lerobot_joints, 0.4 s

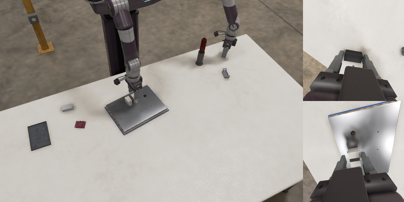R joints -4 69 23 69 -1 19 -94, 487 -159 74, 0 -1 -100, 99 16 0, 48. L joints 47 84 19 49 0 28 -6, 373 529 26, -1 0 -100, 65 -76 -1, 61. Torso joints 864. Base. Camera 1346 -468 1193, -55 27 -79, 42 91 2
{"right_j1.pos": -4.1, "right_j2.pos": 69.2, "right_j3.pos": 23.1, "right_j4.pos": 68.6, "right_j5.pos": -1.1, "right_j6.pos": 19.0, "right_j7.pos": -93.8, "right_grip.pos": 51, "left_j1.pos": 47.3, "left_j2.pos": 84.3, "left_j3.pos": 18.8, "left_j4.pos": 48.8, "left_j5.pos": -0.4, "left_j6.pos": 28.1, "left_j7.pos": -6.0, "left_grip.pos": 65, "t1.pos": 864.3, "forward.pos": 0.0, "left.pos": 0.0, "turn_left.pos": 0.0}

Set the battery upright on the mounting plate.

{"right_j1.pos": -4.1, "right_j2.pos": 69.2, "right_j3.pos": 23.1, "right_j4.pos": 68.6, "right_j5.pos": -1.1, "right_j6.pos": 19.0, "right_j7.pos": -93.8, "right_grip.pos": 51, "left_j1.pos": 47.3, "left_j2.pos": 84.5, "left_j3.pos": 18.6, "left_j4.pos": 48.6, "left_j5.pos": -0.5, "left_j6.pos": 28.5, "left_j7.pos": -6.0, "left_grip.pos": 44, "t1.pos": 864.3, "forward.pos": 0.0, "left.pos": 0.0, "turn_left.pos": 0.0}
